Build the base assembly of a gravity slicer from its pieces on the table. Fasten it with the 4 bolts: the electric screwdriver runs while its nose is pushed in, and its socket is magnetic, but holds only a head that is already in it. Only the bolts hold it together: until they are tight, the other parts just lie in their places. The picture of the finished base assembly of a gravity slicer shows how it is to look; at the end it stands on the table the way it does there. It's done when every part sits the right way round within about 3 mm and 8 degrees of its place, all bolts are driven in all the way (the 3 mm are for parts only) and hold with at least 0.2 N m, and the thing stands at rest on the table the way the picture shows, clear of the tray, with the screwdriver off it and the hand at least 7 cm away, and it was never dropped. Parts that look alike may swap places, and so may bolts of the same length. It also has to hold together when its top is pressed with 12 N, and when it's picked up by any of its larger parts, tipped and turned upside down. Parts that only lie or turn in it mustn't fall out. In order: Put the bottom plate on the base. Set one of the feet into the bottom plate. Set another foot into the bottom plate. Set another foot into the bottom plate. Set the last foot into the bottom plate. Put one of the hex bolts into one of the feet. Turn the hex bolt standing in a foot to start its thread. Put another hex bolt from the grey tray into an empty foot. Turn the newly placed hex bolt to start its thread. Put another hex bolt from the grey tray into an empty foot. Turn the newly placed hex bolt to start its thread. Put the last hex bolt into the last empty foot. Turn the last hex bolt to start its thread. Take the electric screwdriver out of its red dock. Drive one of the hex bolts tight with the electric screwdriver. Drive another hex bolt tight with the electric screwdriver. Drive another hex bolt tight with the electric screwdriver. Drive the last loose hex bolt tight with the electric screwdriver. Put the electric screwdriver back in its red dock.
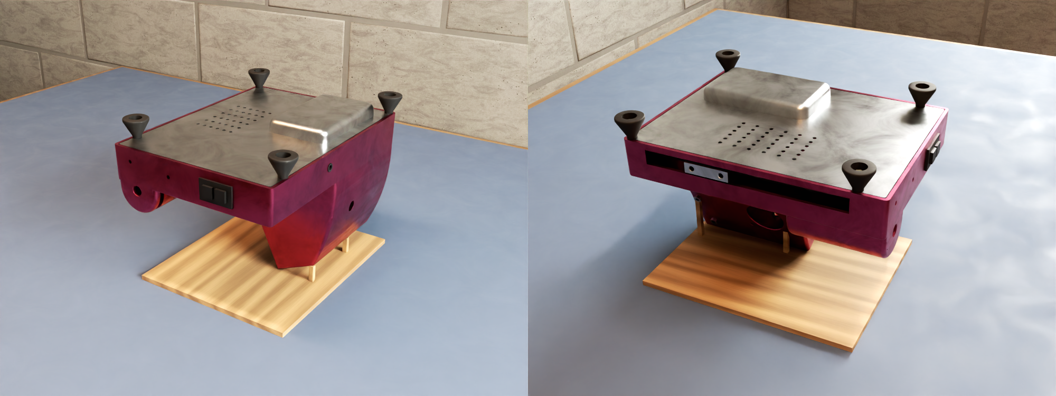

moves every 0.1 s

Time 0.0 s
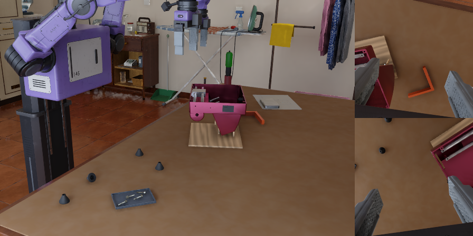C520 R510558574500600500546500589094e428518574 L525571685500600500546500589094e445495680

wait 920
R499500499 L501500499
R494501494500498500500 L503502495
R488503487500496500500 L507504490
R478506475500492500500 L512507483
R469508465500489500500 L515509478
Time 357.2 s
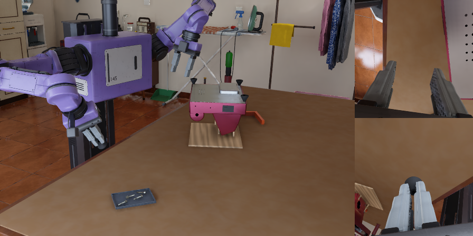C520 R448614523535581547411544490009e361571547 L504586619471595491585522453050e532527706

R537456554525495477500 L477487448478491525500
R537455554524495477500 L478486448479492526500
R536454553524496476500 L478486448479492526500
R536454552524496476500 L479485448479492526500
R536454551524497475500 L479486449480492526500
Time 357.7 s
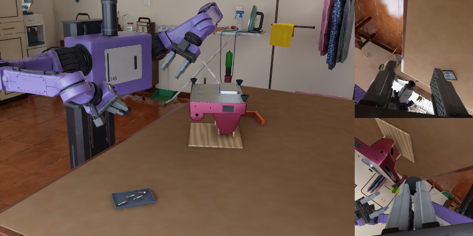C520 R463595545552546572430572504009e362571547 L494581597442572461580539454050e540537701

R535454550523498475500 L480486451481493524500e516535480
R533456546522499476500 L479490456486495519500
R530459541520499478500 L480493463490496512500
R524468533517500483500e509503495 L481496471
R517477524513500488500 L485498479497499503500
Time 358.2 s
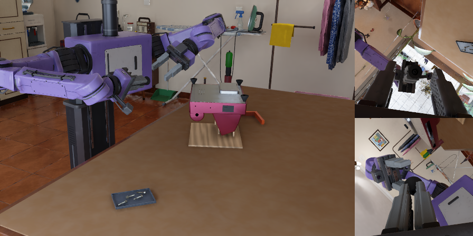C520 R476578563558505582456586526009e365571546 L486577580431548446572549451050e543547691

R510487514 L490500487
hold
R502498503501500498500
R500499501
hold
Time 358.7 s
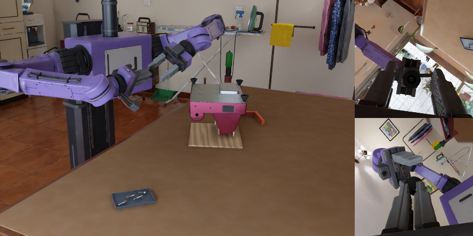C520 R479574567558496582461587531009e366572545 L483577576430546445572549451050e542547688

hold
hold
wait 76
L499500499500500500494
L497500496
L494500492
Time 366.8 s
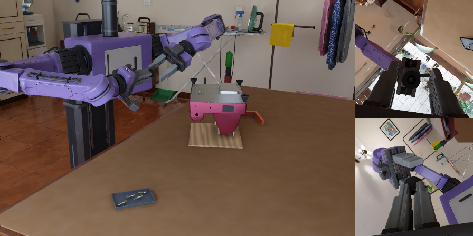C520 R479574567558496582461587531009e366572545 L483577576430546445572549451044e542547687

L492500489
L492500489
L493500490
L494500493
L497500495
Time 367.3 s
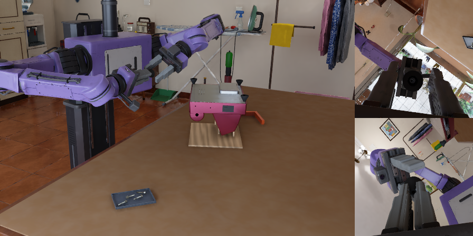C520 R479574567558496582461587531009e366572545 L480577572430546445572549451044e541547683

hold
hold
hold
L500500501500500500480
hold
hold
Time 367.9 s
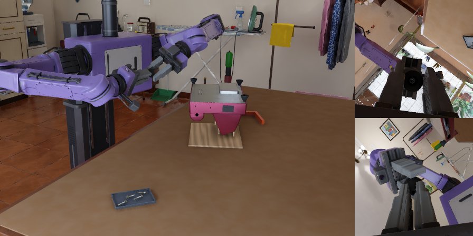C520 R479574567558496582461587531009e366572545 L480577571430546445572549451028e540547682

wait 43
R500500500500500500514
hold
hold
hold
hold
hold
R500500500
R496500495
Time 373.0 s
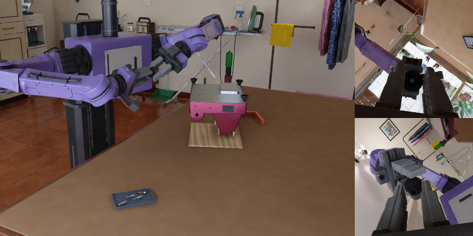C520 R479574567558496582461587531023e366572545 L480577571430546445572549451028e540547682

R492501488
R486502479500501501500 L504500505501500498500
R484505472500501503500 L509501510501501496500
R487513467500502509500 L514504514504502489500
R494524463500504517515 L518508515506504482500
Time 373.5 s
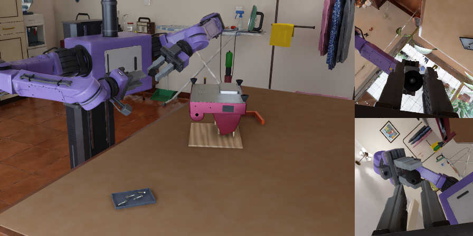C520 R474576558559498581459585532023e364572546 L482577574432550446573547451028e540545684

R500535459501506524500 L520512514509506475500
R503543454501509530500 L522514513511508471500
R504547451502511532500 L523514514512509469500
R504549450502512533500 L525513515513510468500
R505549449502514532500 L526512516514511468500
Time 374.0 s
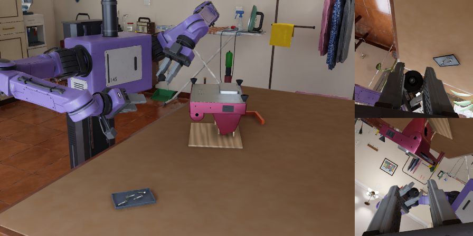C520 R475593539564521574433562541038e369571544 L491583580453579462582523447028e532533683

R505549448502516532500 L526512516515511469500
R505549448502517531500 L526511516516512470500e475481480
R504549448502519530500e526498492 L526511516517512471500
R504549448501520529500 L526510516518513472500
R504549448501522529500 L527509516519513472500
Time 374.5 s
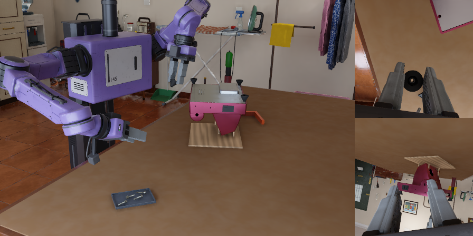C520 R476614518565547559425528560038e379569540 L503587587487598487576502436028e522525676

R505548448501523528500 L526507516520514473500
R505547449501524526500 L527507517521513474500
R504544457501521521500 L526507517522513475500
R503540466500517516500 L526507516523513476500
R502534479499511510500 L523509514521512479500
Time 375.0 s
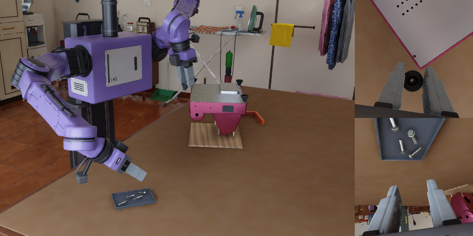C520 R477633498561568542441502581038e394570538 L514590593523596515562497422028e510523666

R502527489499506505500 L518512512518510482500e485504479
R501518497 L512516508512506488500
L506519505
L502515502
L500509501
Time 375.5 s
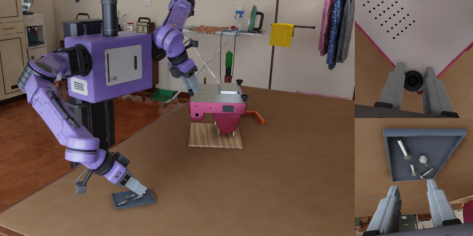C520 R478640495560570538446500584038e398572538 L519596596540587528555501417028e507525660

hold
hold
L500500500
hold
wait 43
L500503500
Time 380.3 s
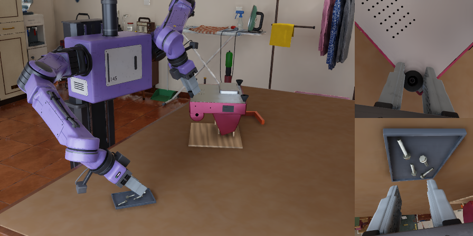C520 R478640495560571538446500584038e398572538 L519596596540587528555501417028e507525660

L499506500
L499507500
L499506500
L500504500
L500502500500500500515
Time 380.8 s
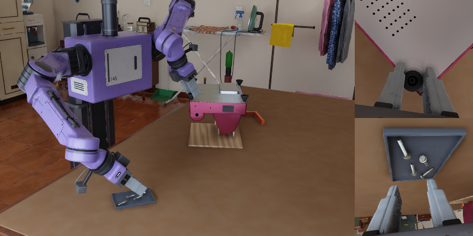C520 R478640496560571538446501584038e398572538 L519599596541587528555501417031e507526660

L500502500500500500514
hold
hold
hold
hold
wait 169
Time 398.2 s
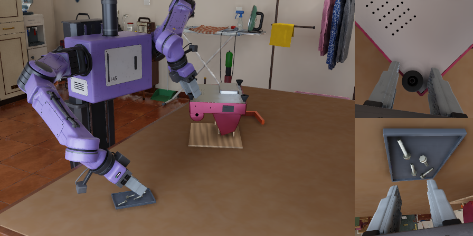C520 R478640495560571538446500584038e398572538 L519599596541587528555501417042e507526659

R500500500500500500473
R500503501 L499497500
R501507502 L499492500
R501511504 L498486499
R501514504 L497481498
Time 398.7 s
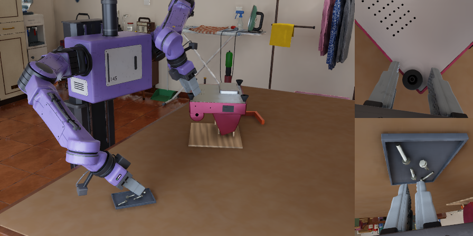C520 R478643496560570538446500584011e398573538 L518596596540587528555501417042e506525660

R501514504 L496480498
R501513502 L496482498
R501508501 L498488499
hold
hold
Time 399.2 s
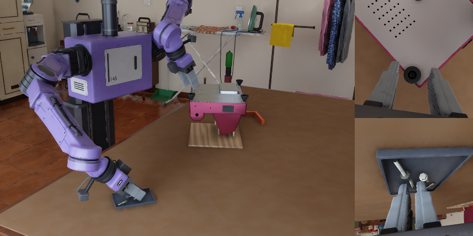C520 R478647497560570538446500584011e399575538 L517591595540587528555501417042e504523660

hold
R500500500500500500489
hold
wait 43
L500499500499498500500
L501499500497495501500
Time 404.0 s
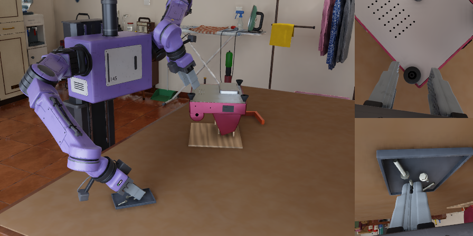C520 R478647497560570538446500584002e399575538 L517591595540587528555501417042e504523660

L502498500493489502500e506498506
Re498503500 L503498501489483503500
L504497501486477503500
L504496501485473504500e506493513
R500496500 L505494500484470505500
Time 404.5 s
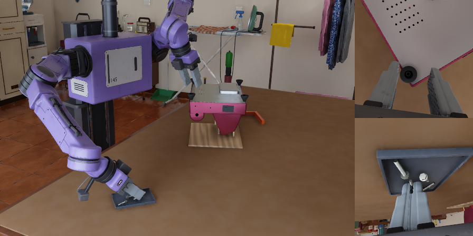C520 R478647497560571538445500584002e398576538 L518590596531592523574492433042e506522664

R500489500 L505495500485468506500
R502480504 L506496500486467506500
R504471510502500500500 L505496500487467507500
R510465520504500500500e485485501 L505494500488467507500
R515464533507499499500 L505494500489467508500
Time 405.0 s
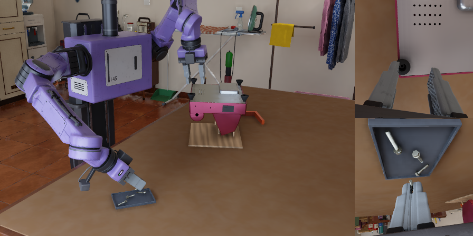C520 R479638499560570539446499584002e395571538 L520588595513598514597490477042e508519669

R521463544510499498500 L505494500490467508496e508496513
R523464550511499498500 L505494500491467509500
R525464552512499498500 L505494500493466510500
R524464552512498499500 L505494501494466511500
R524463552512498499500 L505494500495466512500
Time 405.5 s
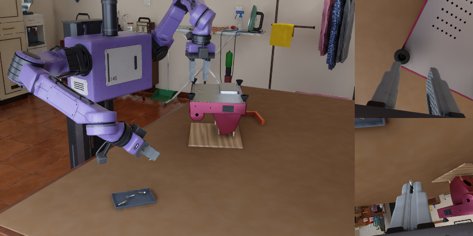C520 R489623519561562549445489583002e390565539 L522586595495600504597503526038e511517674

R525463552512498499500 L505494500496467512500
R525463552512498498500 L505494500497467513500
R526463552512498498500e503493501 L505493500499467513500
R525463551512498499500 L505493500500467514500
R524462551511498499500 L505493500501468515500
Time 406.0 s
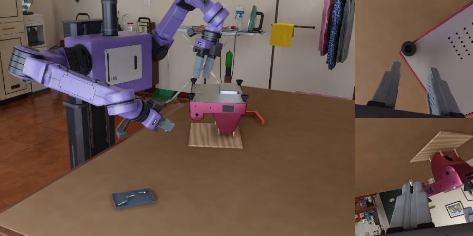C520 R500608540561552560443476578002e391560540 L523583595478597494571520567038e513517678

R524463551511498499500 L505493500502468516500
R524464552511498499500 L505493501503468516500
R524464552512498499500 L505493501504469517500
R524464552512498499500 L505493500505470517500
R524464551512498499500 L505492500506470518500
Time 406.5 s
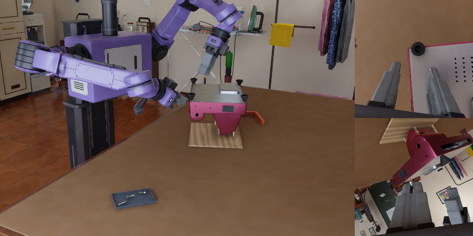C520 R510593562559541570440464572002e396556540 L525580595460590484528528592038e516518681

R524464551511498499500 L505492500508471519500
R523465549511498500500 L506492500509471520500
R521466546510498500500 L506492500510472520500
R518471539509498500500 L506491500510473521500
R514478530507498499500 L505492500511474521500
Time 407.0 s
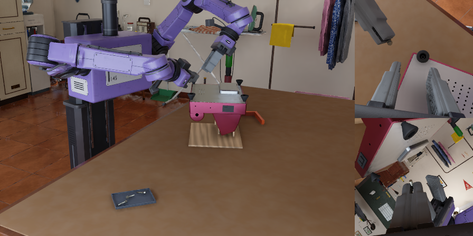C520 R520578582557530577438454564002e404552542 L528576594445580475481517597038e520520682

R509485520 L505492500512474522500
L505491500513475522500
R501497504501500500500 L506491500514476523500
L506492501515478524500
L507492501515479524500
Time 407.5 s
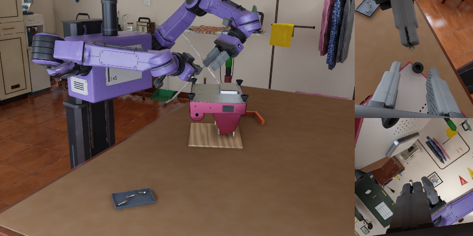C520 R522575587556526578437452561002e407551542 L530572594432565467447487584038e525523684

L507491501516480524500
L502494499515482522500
L493500495512486518500
L486507491508491513500
L482510490504495507500
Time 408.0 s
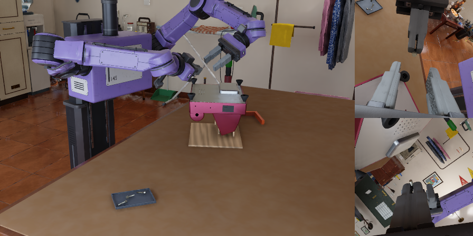C520 R522575587556526578437452561002e407551542 L530571593423551461438455564038e528526685

L485509491
hold
L496502498
L499501500
hold
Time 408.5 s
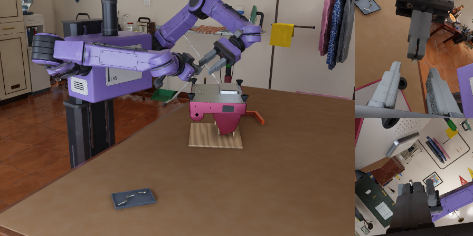C520 R522575587556526578437452561002e407551542 L526574591423549460438452562038e527526684

hold
hold
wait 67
L499500499500500500479
L495503497
L490506494
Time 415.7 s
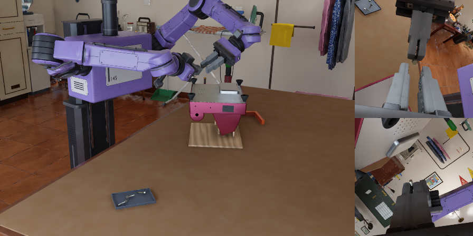C520 R522575587556526578437452561002e407551542 L525574590423549460438452562017e527526684

L487508493
L488508494
hold
hold
hold
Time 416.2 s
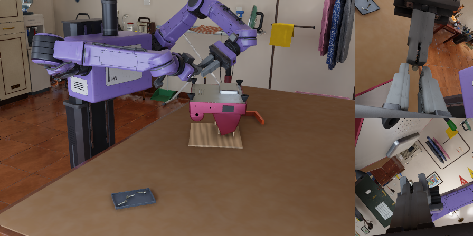C520 R522575587556526578437452561002e407551542 L522577588423549460438452562017e526526682

L500500500500500500483
hold
hold
hold
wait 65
R500499500500500500514
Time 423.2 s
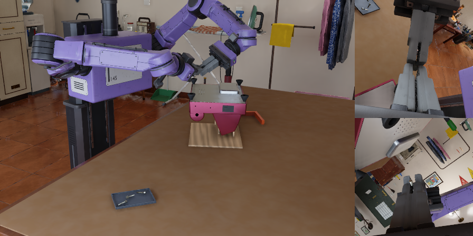C520 R522575587556526578437452561005e407551542 L522577588423549460438452562006e526526682

R500499500500500500511
hold
R500500500
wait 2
R498501498
R493502494
R486504488 L502499502
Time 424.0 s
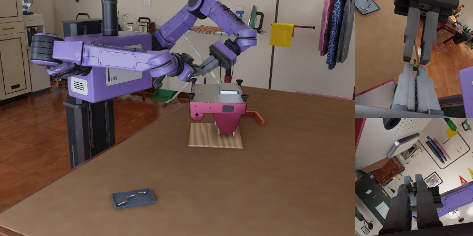C520 R521575586556526578437452561013e406551542 L522577588423549460438452562006e526526682

R478506481500500502500 L507497505501500499500
R475509476501502506500 L514496513502500496500
R477514473502504514500 L522499525504501490500
R481519473503507522500 L529503538506501484500
R484522472504509529500 L534507548509502479500
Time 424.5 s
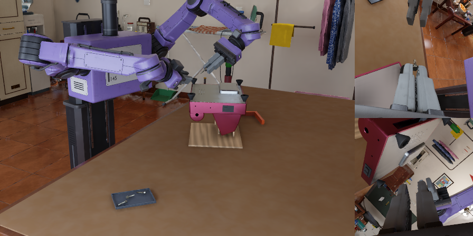C520 R512580576556533576450441563013e398551542 L530577597429560463433457560006e526523686

R485524471505511532500 L538510554511503476500
R485525469505513533500 L539511557512503474500
R484526468504515533500 L540510558512503473500
R484526468503516532500 L541509558512503473500
R484525468503517531524e501488506 L541509559513504473500
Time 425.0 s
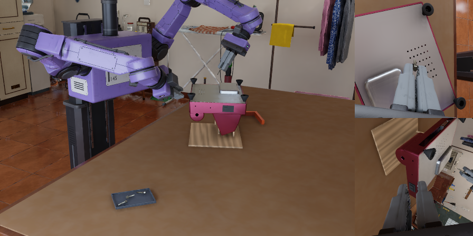C520 R505591563550553568495423563014e397545544 L546581620455586477422475558006e518515695

R484525468503518531500 L541510559513504474500
R484526467502520530500 L541509559513504474500
R483525466501521530500 L542508559513504474500
R483524467501522529500 L540508556513503475500
R483524467500523528500 L534511548511503479500
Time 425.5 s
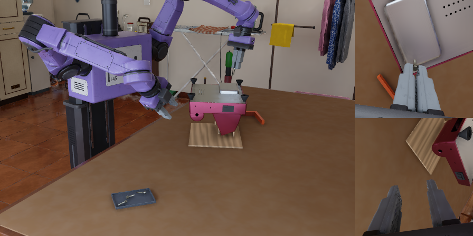C520 R498602549542571557546429554037e399540547 L563585644488599494419494559006e508509699

R483525467500524527500 L526515536509502484500
R484525467499525526500 L516518521
R484525466499526525500 L508518509
R483525466498527524500
R483524466497527523500 L500506500
